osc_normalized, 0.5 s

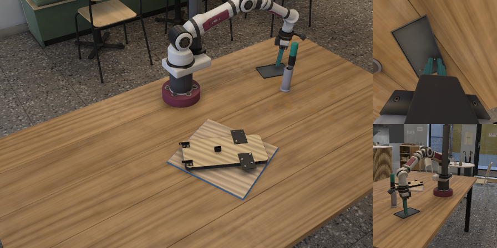R 66 522 27, -6 -6 -100, -72 69 0, 11. Camera 1183 -754 1045, -63 42 -65, 55 83 0

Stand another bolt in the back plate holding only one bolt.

[0.002, 0.012, -0.078, 0.000, -0.005, 0.011, 0.74]
